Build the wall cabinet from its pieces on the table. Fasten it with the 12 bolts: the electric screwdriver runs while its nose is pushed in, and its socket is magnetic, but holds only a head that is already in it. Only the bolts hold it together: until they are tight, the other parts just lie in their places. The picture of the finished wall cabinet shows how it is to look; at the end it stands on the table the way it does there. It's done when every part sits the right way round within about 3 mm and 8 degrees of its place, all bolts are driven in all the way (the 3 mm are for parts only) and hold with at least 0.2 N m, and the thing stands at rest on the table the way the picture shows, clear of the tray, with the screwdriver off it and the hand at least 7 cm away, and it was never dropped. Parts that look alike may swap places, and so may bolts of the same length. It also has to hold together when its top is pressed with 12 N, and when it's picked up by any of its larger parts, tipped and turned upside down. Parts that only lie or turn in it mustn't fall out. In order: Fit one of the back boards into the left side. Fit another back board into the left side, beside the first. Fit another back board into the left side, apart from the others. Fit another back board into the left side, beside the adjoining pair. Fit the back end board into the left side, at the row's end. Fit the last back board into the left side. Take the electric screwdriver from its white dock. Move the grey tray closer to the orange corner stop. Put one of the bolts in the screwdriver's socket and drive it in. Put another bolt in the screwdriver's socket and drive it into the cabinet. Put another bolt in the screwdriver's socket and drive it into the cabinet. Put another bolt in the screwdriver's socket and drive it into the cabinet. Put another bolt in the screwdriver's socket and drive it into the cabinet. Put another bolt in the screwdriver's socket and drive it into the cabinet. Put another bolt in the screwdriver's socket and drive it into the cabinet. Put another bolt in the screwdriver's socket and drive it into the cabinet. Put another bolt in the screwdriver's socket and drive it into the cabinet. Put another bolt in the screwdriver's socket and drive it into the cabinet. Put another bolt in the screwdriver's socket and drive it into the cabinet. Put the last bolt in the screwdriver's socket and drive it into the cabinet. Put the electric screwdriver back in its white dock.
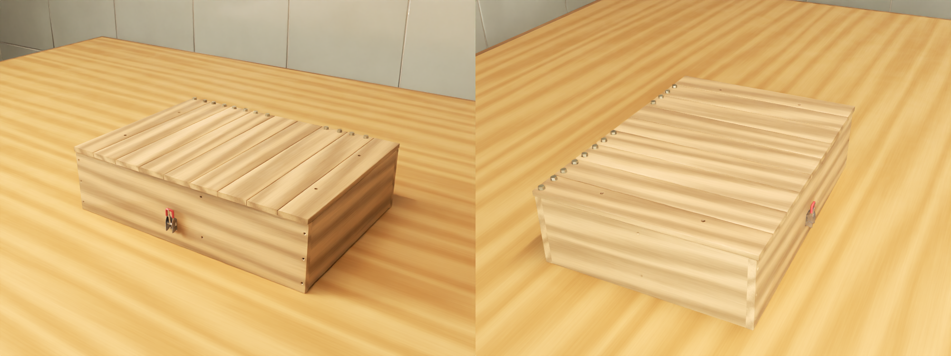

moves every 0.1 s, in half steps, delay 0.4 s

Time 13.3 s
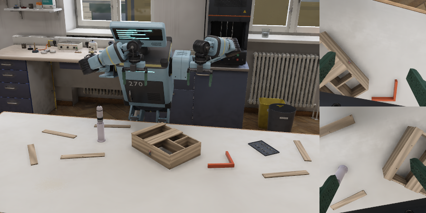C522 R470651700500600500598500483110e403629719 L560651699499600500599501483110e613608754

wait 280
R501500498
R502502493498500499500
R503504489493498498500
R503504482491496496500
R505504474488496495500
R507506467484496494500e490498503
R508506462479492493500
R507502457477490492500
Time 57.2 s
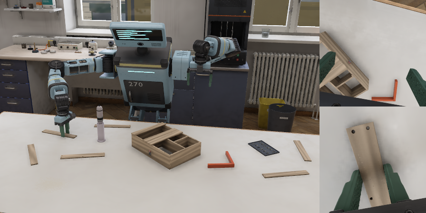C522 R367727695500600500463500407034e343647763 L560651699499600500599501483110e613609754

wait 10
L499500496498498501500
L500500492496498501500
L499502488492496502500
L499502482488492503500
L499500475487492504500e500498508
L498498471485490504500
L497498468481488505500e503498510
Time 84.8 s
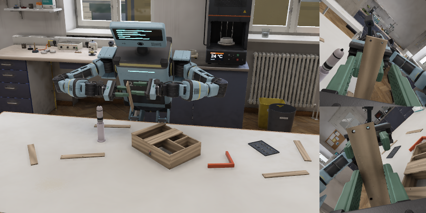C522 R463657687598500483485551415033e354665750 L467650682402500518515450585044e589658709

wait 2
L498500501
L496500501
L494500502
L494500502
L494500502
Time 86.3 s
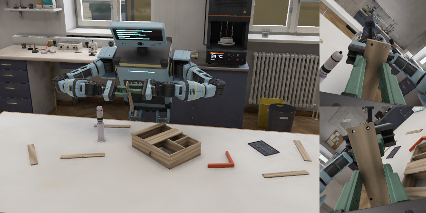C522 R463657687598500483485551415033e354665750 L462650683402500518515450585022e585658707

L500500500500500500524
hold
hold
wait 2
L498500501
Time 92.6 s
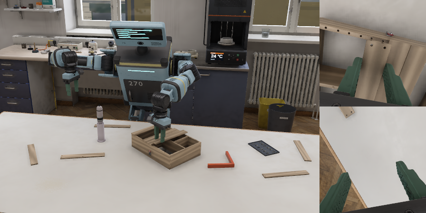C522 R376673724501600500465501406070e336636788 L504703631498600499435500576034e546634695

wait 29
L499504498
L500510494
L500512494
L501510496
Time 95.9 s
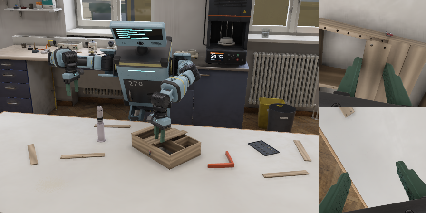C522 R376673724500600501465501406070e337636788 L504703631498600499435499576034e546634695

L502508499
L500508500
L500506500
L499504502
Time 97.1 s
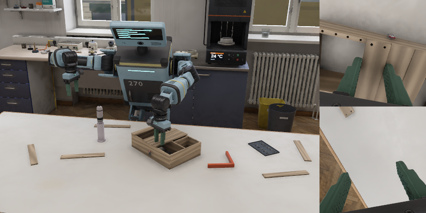C522 R376673724500600501465501406070e337636788 L504706630498600499436500577042e545636695

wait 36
L500492500
L500478500
L503460503500504500500
L510448512502508499526
L526448528500512500500
L543456548500514500500e577446522
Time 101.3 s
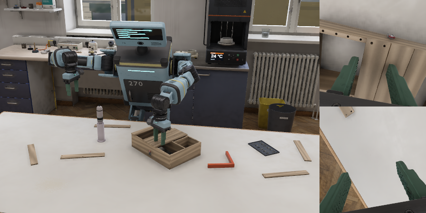C522 R376673724500600501465501406070e337636788 L504705630498600499436500577044e545636695

Re501500502 L558464567502516499500
L566468579502518499500
L566468579502518499500
L566474579502518499500e600488545
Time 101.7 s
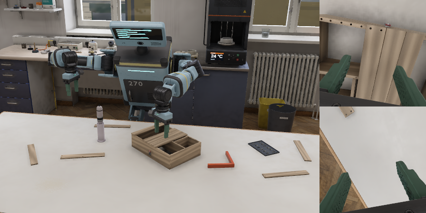C522 R376673724500600501465501406070e336636788 L508695635498600499441500581070e551629696

L566474579501518498500
L568472579502518499500e596516552
L572472582502518499500
L577472582502518499500e590532564
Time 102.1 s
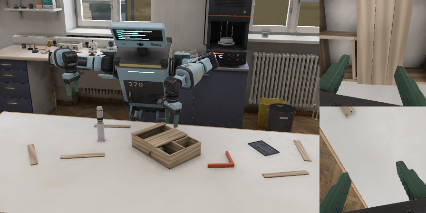C522 R376672724500600500465501406070e337636788 L521688651499600499452500588070e572619705

L572470582501518498500
L569470583501518498500e573534567
Re500506500 L566470579502518499500
L563474572504516499500e554534566
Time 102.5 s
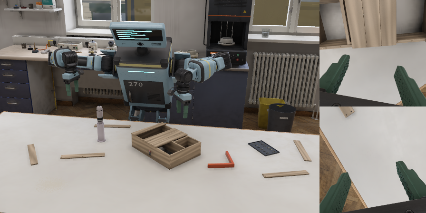C522 R376673724500600501465501406070e337636788 L537682668499600499465500594070e593621716

Re499506498 L550482554504512499500
L532484535502508499500
L517498518
hold
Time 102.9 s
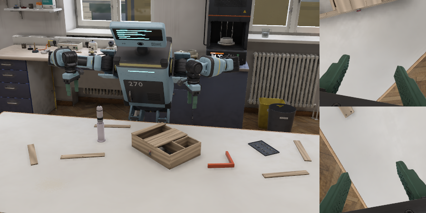C522 R376673724500600501465501406070e337636788 L551676686499600500477500597070e610629732

L500500500
hold
hold
B502499502
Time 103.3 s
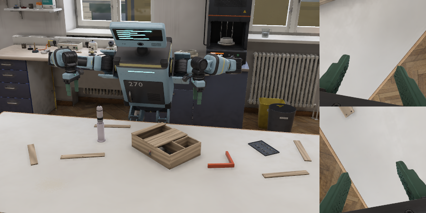C522 R376672724500600501465501406070e337636788 L557673692500600501482499598070e616633740

B508494509
B518487521
B528479533
B536474542
B540471547
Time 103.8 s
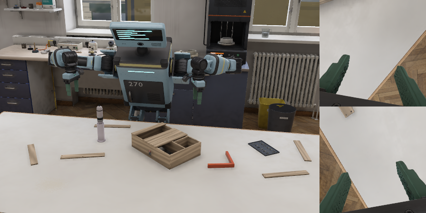C522 R376672724500600500466500406070e336636787 L558673692500600501482499598070e616633740

B541471549
B539472547
B534476540
B526481531
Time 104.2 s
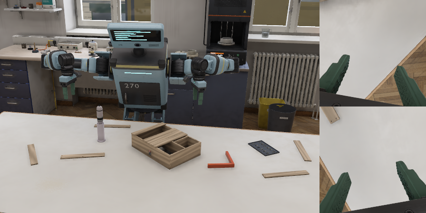C522 R374672705500600500474500403070e329636765 L558673690500600501473499596070e612633742

B516488519
B506496508
hold
hold
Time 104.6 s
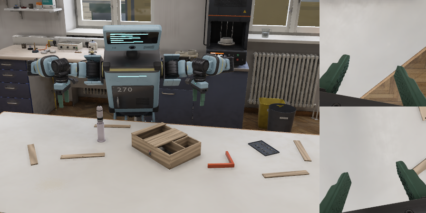C522 R375673675500600501488501401070e322636728 L559673686500600501460499592070e605633746

hold
hold
hold
hold
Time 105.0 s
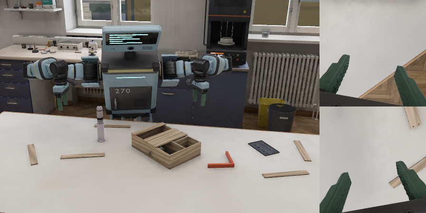C522 R376673668500600501491501400070e321636719 L559673685500600501457499590070e603633746

hold
hold
hold
hold
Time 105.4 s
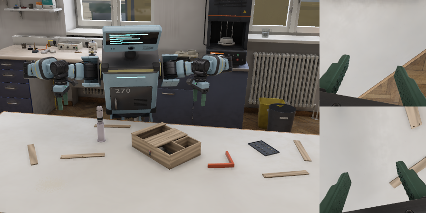C522 R376673668500600501491501400070e321636719 L559673685500600501457499590070e603633747

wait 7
R499500498500504500500
R500500492500518500500
R501502483500538500520
R502504470500564500500
R501504460500586500500
R503506458500598500500e516488475
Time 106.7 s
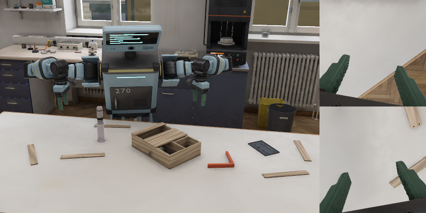C522 R376672668500600501490501400070e321636719 L559673685499600501457499590070e603633747

R505508457500602500500
R504506455498604501500
R501506452498604501500
R501508452500604500500
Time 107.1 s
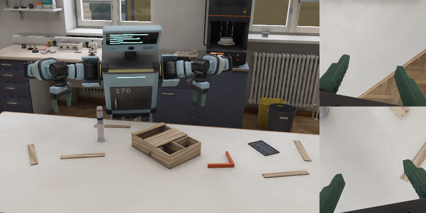C522 R376673662500600501448501415090e323636715 L559673686500600501457499590070e603633747

R504508453500604500500e519488472
R504510453500602500500
R504510453498604501500
R502512454500604500500e524494473
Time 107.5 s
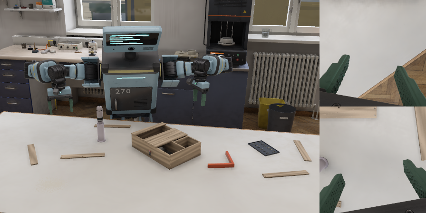C522 R377675653500600501403501476090e327634710 L559673685500600501457499590070e603634746

R500506454500604500500
R501504458500600500500
R502504464498588501500
R501506473499564502500
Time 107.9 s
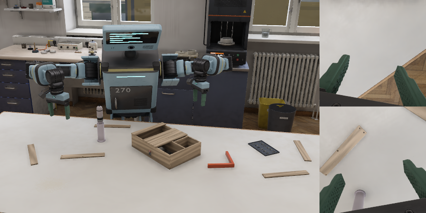C522 R377677643501600501414500551090e331632703 L559673686500600501457499590070e603633747

R500504484500540500500
R500502492500518500500
hold
R500500500500500500500
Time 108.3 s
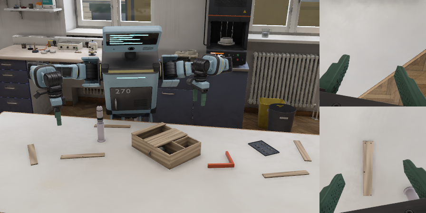C522 R378678634501600500470500596090e336631698 L559673685499600501457499590070e603634746

hold
hold
hold
hold
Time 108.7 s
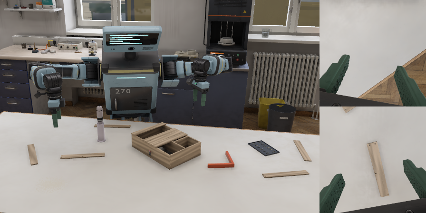C522 R377679631501600500489500599090e337631696 L559673685499600501457499590070e603634746

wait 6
R502506501
R507518502
R515534502500500500482e503504495
R525556501
R534572501
R538582504
R540584503
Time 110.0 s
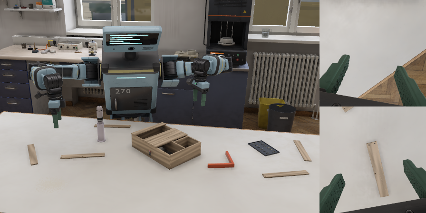C522 R378680632501600500489500599090e337632696 L559673686499600501457499590070e603634746

R538586504
R534584503e517524481
R526576503
R519568503
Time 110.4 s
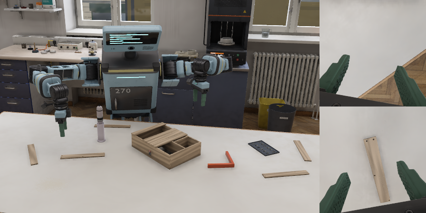C522 R385695632500600500489500599072e339636693 L559673686499600501457499590070e603633747

R511560501
R502552499
R498536501
R498520501
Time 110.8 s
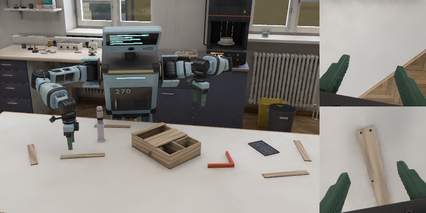C522 R392713633500600500489500599072e343642689 L559673685499600501457499590070e603634746

R500508500
hold
hold
hold
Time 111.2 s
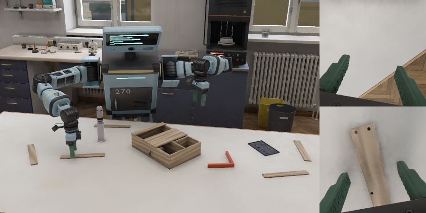C522 R393724633500600500489500599072e344647688 L559673685499600501457499590070e603634746

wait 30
R500500500500500500478
hold
R501502502
R499506502
R498510501
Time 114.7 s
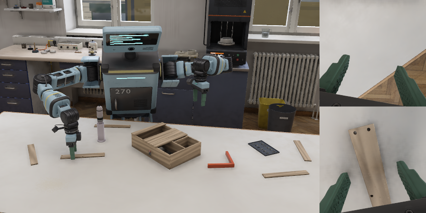C522 R393725633500600500489500599072e344647688 L559673685499600501457499590070e603634746

R500512500
R500512500
R500510500
R500510500
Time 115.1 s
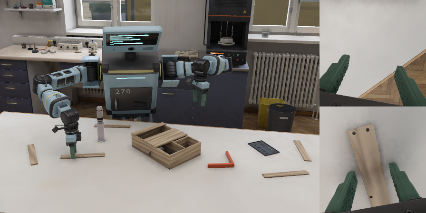C522 R393726633501600500489500599050e344647688 L559673685499600501457499590070e603634746

R500500500
hold
hold
hold
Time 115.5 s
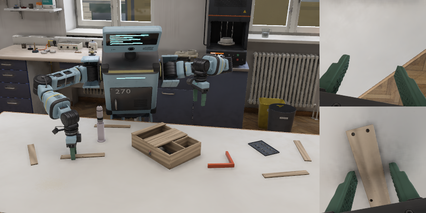C522 R393727633500600500489500599050e345648688 L559673686499600501457499590070e603634746

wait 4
R498498501500500500460
R498498501500500500460
R500500500500500500460
R502500499500500500465
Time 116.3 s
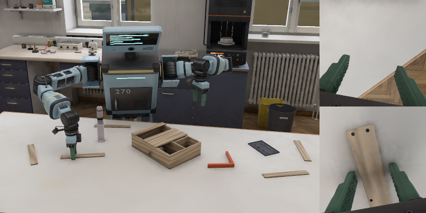C522 R393727633500600500489500599050e345648687 L559673685499600501457499590070e603634746

hold
hold
hold
hold
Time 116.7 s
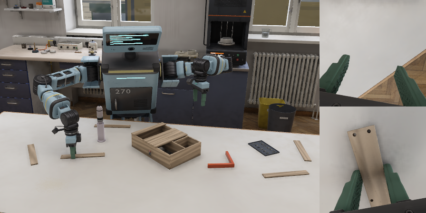C522 R393727633500600500489500599033e344648688 L559673686499600501457499590070e603634746

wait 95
R500498500 L498500499
R498488501 L488498495501494502500
R501472502499498498500 L476494490500488506514
R506452500501490489500 L457490481499480513500
R516438504501482481500 L441488475499472519500
R534432511500470469500 L432486471501468525500
R555428520497460459500 L427484468501468527500
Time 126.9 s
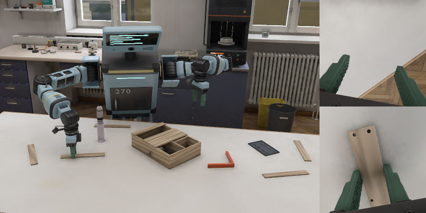C522 R393726633500600500489500599033e344648688 L558673685499600501455499590070e603634746

R576428527495456454500 L426484467504468530500e488484470
R588430532490456451500 L428482464505468534500
R592430533486458448500 L428482464506468536500
R591432535484458449500 L426482467509468539500
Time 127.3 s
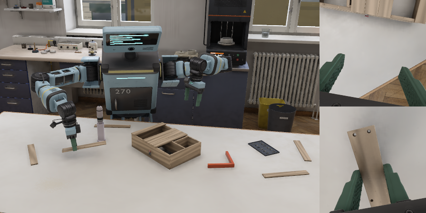C522 R397714634514599501475503597033e340645691 L547670680486599500440492579084e601631740

R588428534479460448500 L426480467512470542500
R590426531475464447500 L426478467512472544500e493506481
R590424531471466448500e500516500 L424476467513472548500
R590424533469470448500 L424472467516474550500
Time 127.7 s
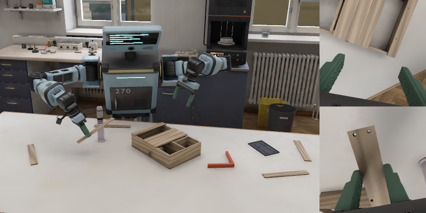C522 R415698640547588504450524583033e337646695 L531666673463593498427473562084e598629733

R588422532467474447500 L426472467517476553500
R585424530464476446500 L426474467520478557500
R585422530462480446500 L428470466521482561500
R586422532460484447500 L431468467523486562500
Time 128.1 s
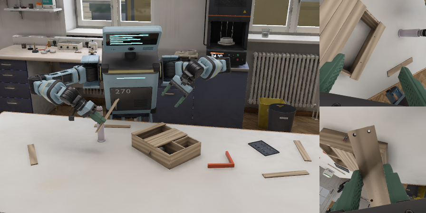C522 R434682647576565507445558560033e336650696 L514662666436577495429443542084e596630728

R580426534461490449500 L432470473524488564500
R571434530464494454500 L436474478522492563500
R553452519474496466500 L444482484518494549500e481558470
R534470509483498478500 L451490489512496534500
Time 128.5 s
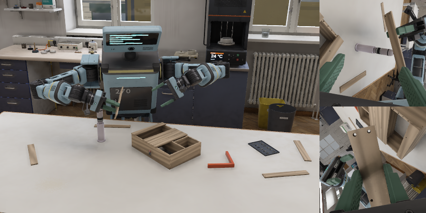C522 R453665654594534509465589530033e339657693 L498655658411546493454414520084e595637722

R514486504492500488500 L463496496505498517500
L479498500
L490500503
hold
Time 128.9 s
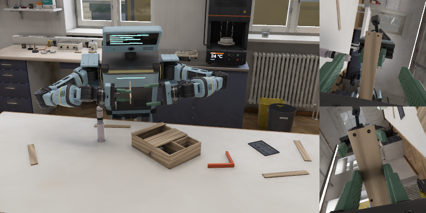C522 R468652660599505509495600504033e347668689 L485650653401507491493400502084e591650715

L500500500
hold
hold
hold
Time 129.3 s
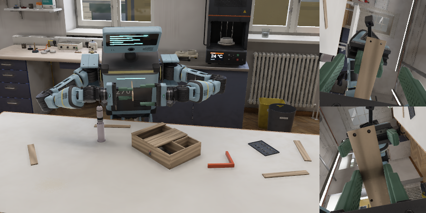C522 R470650660600500509500600500033e349671688 L479650653400499490501400500084e588653712

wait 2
L494500500500500500460
L482502501500500500460
L473502499500500500460
L469502500500500500460
L475500501500500500468
L488500501
